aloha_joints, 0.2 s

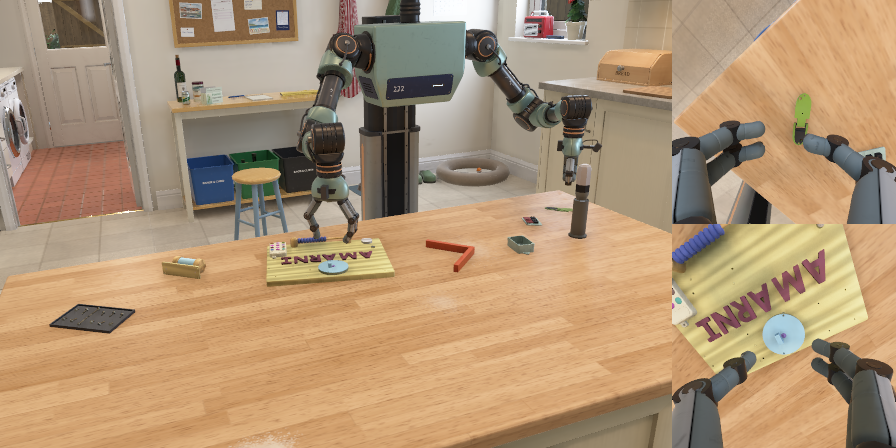R joints 36 28 70 24 -107 -62, 564 -453 106, 0 0 -100, 61 79 0, 61, tips 0 -40 145, 12 38 147, -12 38 147. L joints -2 42 115 44 -106 156, 395 379 81, 0 0 -100, 75 -66 0, 36, tips 0 27 129, 12 -26 131, -12 -26 131. Torso joints 698. Base. Camera 1843 -871 617, -89 30 -34, 33 94 -4
[-0.036, 0.725, 2.013, 0.764, -1.858, 2.722, 0.29, 0.000, 0.027, 0.129, 0.012, -0.026, 0.131, -0.012, -0.026, 0.131, 0.621, 0.494, 1.213, 0.418, -1.870, -1.084, 0.48, 0.000, -0.040, 0.145, 0.012, 0.038, 0.147, -0.012, 0.038, 0.147, 0.698, 0.000, 0.000, 0.000]

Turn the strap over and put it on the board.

[-0.030, 0.709, 2.023, 0.746, -1.877, 2.723, 0.29, 0.000, 0.028, 0.129, 0.012, -0.026, 0.131, -0.012, -0.026, 0.130, 0.624, 0.500, 1.198, 0.426, -1.860, -1.092, 0.49, 0.000, -0.040, 0.145, 0.012, 0.039, 0.147, -0.012, 0.039, 0.147, 0.698, 0.000, -0.023, 0.000]
